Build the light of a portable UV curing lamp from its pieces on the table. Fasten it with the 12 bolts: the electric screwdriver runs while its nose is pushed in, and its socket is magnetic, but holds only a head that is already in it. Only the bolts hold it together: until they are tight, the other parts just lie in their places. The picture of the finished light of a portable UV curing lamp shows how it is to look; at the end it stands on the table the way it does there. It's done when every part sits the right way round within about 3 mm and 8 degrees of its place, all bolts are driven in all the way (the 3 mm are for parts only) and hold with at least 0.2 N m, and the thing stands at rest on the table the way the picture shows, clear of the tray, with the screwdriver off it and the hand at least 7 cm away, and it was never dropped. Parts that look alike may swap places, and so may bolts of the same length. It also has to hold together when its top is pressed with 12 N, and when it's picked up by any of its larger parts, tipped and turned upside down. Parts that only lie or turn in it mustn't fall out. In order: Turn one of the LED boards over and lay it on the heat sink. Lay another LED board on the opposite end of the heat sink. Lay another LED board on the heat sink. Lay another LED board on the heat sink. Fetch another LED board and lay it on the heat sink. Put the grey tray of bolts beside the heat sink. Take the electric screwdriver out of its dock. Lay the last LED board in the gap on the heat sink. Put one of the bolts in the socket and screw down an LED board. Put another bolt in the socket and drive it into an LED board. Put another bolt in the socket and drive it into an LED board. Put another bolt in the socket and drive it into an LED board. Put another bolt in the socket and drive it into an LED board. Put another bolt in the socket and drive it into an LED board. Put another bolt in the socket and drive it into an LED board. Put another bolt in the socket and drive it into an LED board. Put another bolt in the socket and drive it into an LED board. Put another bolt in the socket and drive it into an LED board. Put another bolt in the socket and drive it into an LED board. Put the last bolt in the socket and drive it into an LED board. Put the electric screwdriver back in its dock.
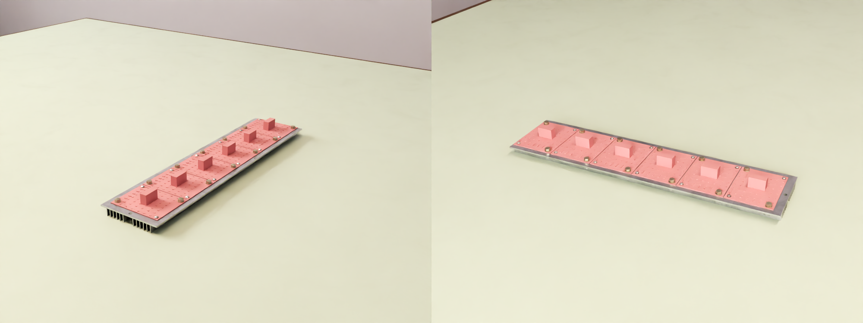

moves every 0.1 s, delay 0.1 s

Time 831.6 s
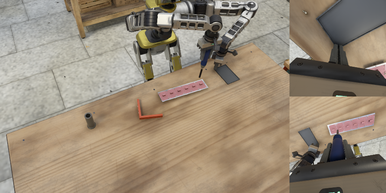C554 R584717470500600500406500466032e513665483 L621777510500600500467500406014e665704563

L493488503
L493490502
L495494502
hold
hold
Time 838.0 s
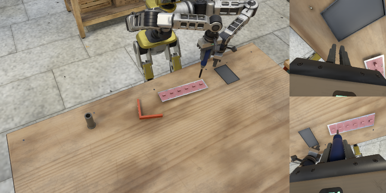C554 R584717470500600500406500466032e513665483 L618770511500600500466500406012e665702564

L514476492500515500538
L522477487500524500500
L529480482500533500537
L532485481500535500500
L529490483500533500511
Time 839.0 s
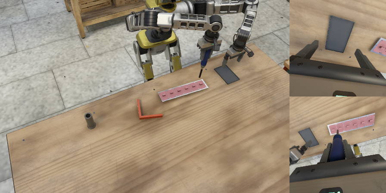C554 R584717470500600500406500466032e513665483 L638757499500600501410500457110e665699565

hold
hold
hold
hold
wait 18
L500501501500501500488
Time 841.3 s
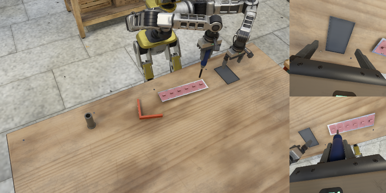C554 R584717470500600500406500466032e513665483 L638759499500600501410500457110e665699565

L500503506500505500500
L501507512500511500468
L502511521500520500500
L504516528500528500460e502507529
L505519534500533501460
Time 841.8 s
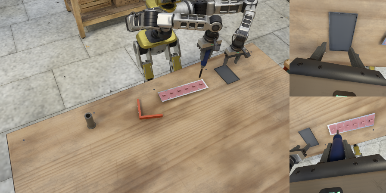C554 R584717470500600500406500466032e513665483 L639762506500600500402500479051e666701570

L505520536500535501471
L504520533500530500500
L502517525500523500495
L501512514500514500500
L501508506500506500500
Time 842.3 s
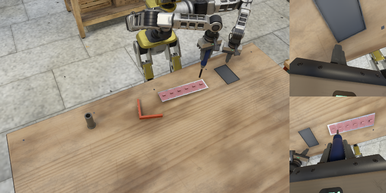C554 R584717470500600500406500466032e513665482 L641772522499600500405499531000e665707588

L500504502500502500500
hold
hold
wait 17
L501502500
L501506500
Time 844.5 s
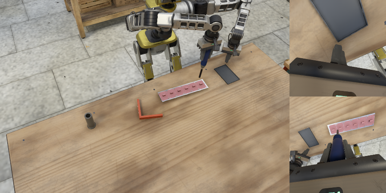C554 R584717470500600500406500466032e513665482 L641774522500600500406500534000e665708590

L501509500
L500510499
L499508497
L499504495
L498501493
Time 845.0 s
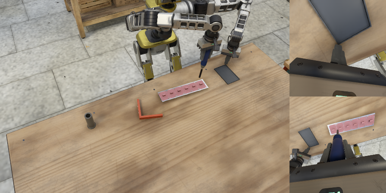C554 R584717470500600500406500466032e513665482 L641778522499600500406499534000e665708588

L497500493
L497499493
L498499495500500500514
L500495499500500500508
L501490504500500500503
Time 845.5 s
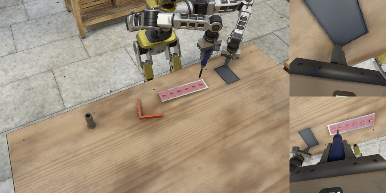C554 R584717470500600500406500466032e513665482 L640778518500600500406500534007e666707584

L502487507
L503489507
L502493505
hold
hold
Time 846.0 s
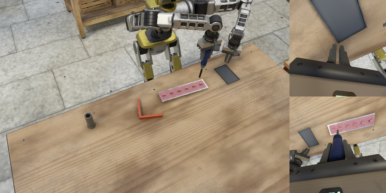C554 R584717470500600500406500466032e513665482 L641773521500600500406500534009e665707588

hold
hold
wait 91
L501500502500503500500
L503500505500506500500
L506502509500510500500
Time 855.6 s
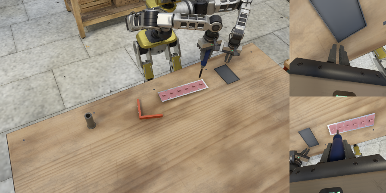C554 R584717470500600500406500466032e513665482 L641773522500600500407500537009e665707589

L509504512500515500504
L509505512500516500500
L507505510500514500500
L505505507500510500500
L503504504500505500500
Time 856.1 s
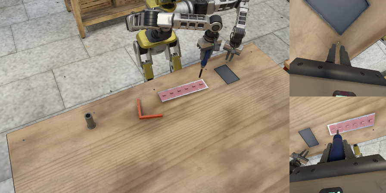C554 R584717470500600500406500466032e513665482 L645775527499600500419500558013e663709596

hold
L500501500500500500503
hold
hold
L500500500500500500494
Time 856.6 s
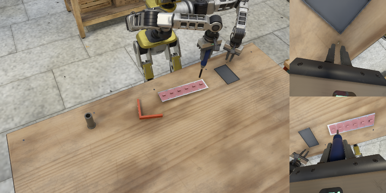C554 R584717470500600500406500466032e513665482 L646776528499600500420500561016e663709597

hold
hold
L500500501500500500504
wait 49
L500500500500501500503
L500501500500503500500
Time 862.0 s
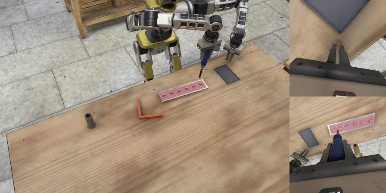C554 R584717470500600500406500466032e513665482 L646776528499600500420500561010e663709597

L499502499500506500500
L499504499500505500495
L500505500
L501506500
L500506499
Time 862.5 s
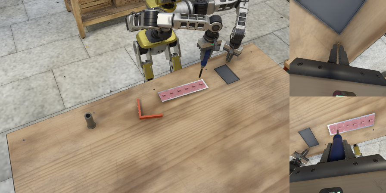C554 R584717470500600500406500466032e513665482 L646777528499600500424499566007e663709596

L500505500
L500504500
hold
hold
hold
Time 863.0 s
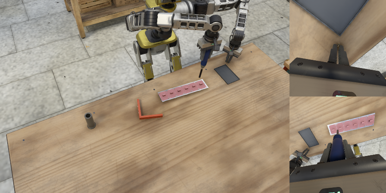C554 R584717470500600500406500466032e513665482 L646780527499600500424500565007e663709596

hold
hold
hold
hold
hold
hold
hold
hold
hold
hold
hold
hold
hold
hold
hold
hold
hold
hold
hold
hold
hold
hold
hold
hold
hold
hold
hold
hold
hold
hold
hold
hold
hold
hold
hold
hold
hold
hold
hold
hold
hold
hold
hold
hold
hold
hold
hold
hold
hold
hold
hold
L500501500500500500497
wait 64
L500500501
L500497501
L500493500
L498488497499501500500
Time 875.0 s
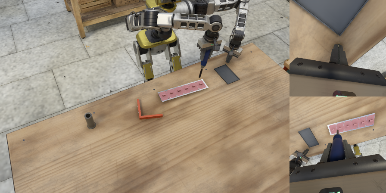C554 R584717470500600500406500466032e513665482 L646779527499600500424499565002e663709596

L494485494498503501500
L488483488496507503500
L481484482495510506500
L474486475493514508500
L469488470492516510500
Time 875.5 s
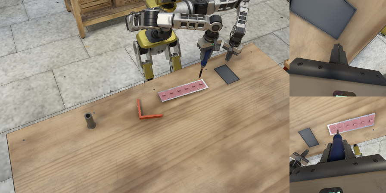C554 R584717470500600500406500466032e513665482 L641772523494600495431500572003e664708594

L467489467492518511500e505491472
L467489467492518512500
L466489467492517514500
L466491467492516517500e502494470
Re500503501 L466493466491513522500
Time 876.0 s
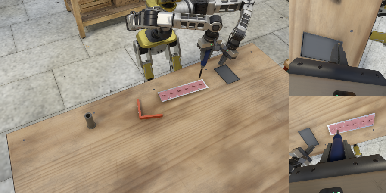C554 R584717470500600500406500466032e512664482 L623765506470595487457499590002e666705579

L466494466490511527500e500505475
Re500503502 L465495466489508534500
L466495465488506538500e497520473
L467498465489504540500
L468496464490504540500
